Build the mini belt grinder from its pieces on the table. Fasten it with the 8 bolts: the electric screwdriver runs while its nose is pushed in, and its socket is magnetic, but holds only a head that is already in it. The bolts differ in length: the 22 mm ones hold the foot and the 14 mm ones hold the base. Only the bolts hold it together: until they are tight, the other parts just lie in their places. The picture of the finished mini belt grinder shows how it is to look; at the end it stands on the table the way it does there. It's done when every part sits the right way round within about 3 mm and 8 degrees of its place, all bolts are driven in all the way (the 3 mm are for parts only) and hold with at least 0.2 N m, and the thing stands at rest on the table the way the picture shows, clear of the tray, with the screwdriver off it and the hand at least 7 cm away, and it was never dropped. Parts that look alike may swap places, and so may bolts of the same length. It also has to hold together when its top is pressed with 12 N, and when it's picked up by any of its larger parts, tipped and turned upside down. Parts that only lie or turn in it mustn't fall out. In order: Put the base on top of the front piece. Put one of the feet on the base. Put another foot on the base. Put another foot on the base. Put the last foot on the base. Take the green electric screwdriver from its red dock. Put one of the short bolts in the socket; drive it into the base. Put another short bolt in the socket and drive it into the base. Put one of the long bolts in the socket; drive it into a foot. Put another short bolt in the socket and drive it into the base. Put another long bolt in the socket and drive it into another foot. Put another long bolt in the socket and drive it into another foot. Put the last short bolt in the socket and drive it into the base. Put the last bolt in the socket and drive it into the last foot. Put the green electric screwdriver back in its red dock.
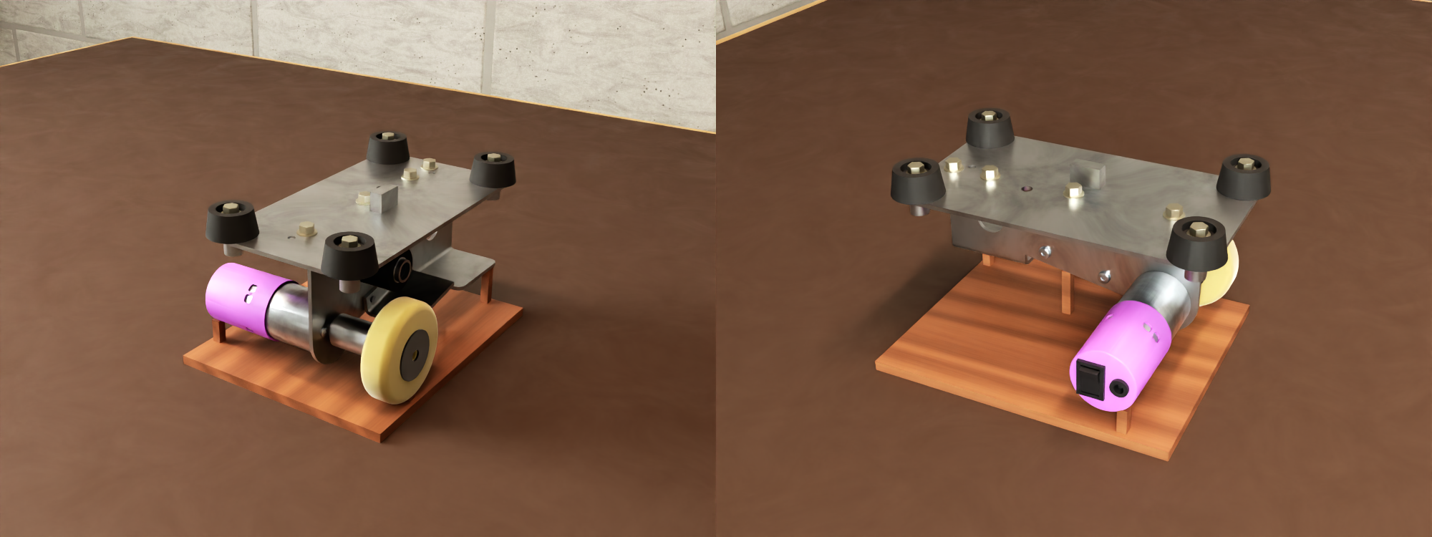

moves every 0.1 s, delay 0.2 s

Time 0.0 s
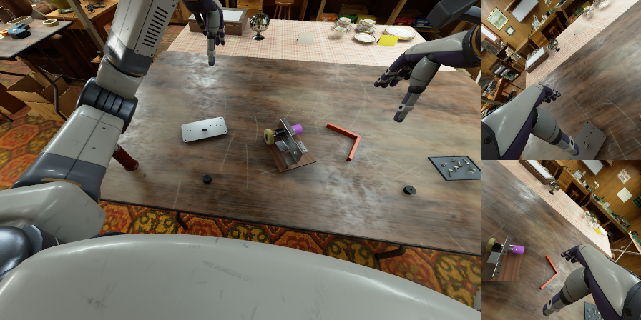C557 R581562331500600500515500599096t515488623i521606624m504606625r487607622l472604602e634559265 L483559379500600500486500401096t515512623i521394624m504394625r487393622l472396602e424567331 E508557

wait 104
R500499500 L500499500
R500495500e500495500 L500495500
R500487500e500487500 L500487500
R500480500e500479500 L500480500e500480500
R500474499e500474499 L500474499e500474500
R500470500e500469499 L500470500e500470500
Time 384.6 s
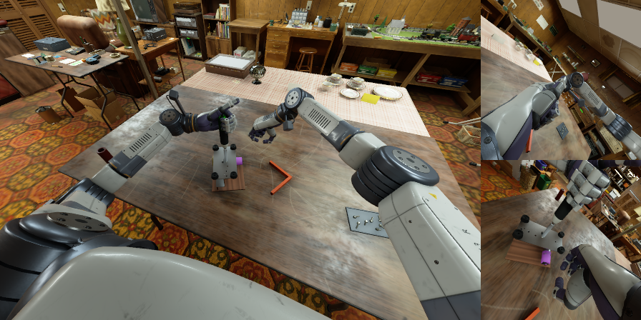C550 R520623380500600500404500530007t518531606i518563608m506544574r490540566l479539560e571570300 L497587361580503439439502420000t566405579i522465564m505466567r489467567l472458574e397606306 E522549

L500504500
L499504500
L499505501
hold
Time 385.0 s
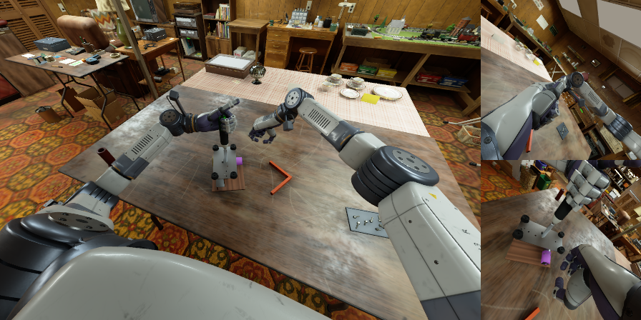C550 R520623380500600500404500530007t518531606i518563608m506544574r490540566l479539560e571570300 L497587361580503439439502420000t566405579i522465564m505466567r489467567l472458574e399608305 E522549

hold
hold
L500504501
L500505501
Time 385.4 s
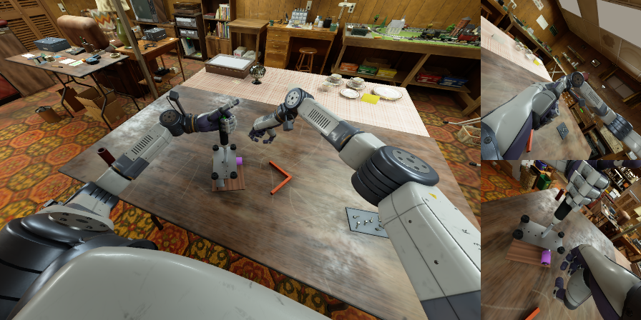C550 R520623380500600500404500530007t518531606i518563608m506544574r490540566l479539560e571570300 L497587361580503439439502420000t566405579i522465564m505466567r489467567l472458574e399608305 E522549

hold
hold
hold
hold
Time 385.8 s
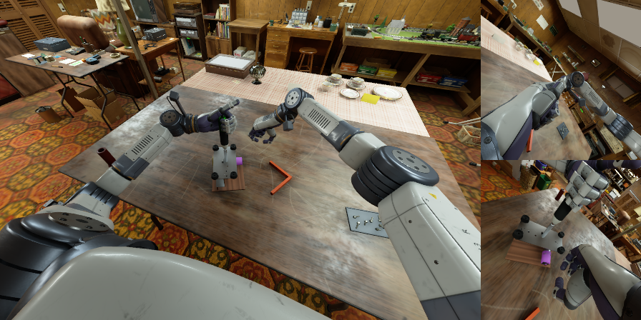C550 R520623380500600501404500530007t518531606i518563608m506544574r490540566l479539560e571570300 L497588361580503439439502420000t566405579i522465564m505466567r489467567l472458574e399608305 E522549

hold
L500505501
hold
hold
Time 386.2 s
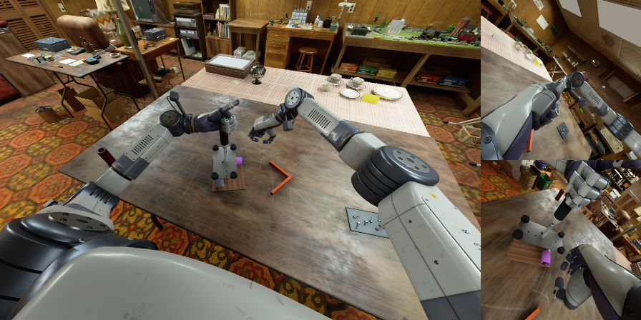C550 R520623380500600500404500530007t518531606i518563608m506544574r490540566l479539560e571570300 L497588361580503439439502420000t566405579i522465564m505466567r489467567l472458574e399608305 E522549

hold
L499504501
L499505501
hold
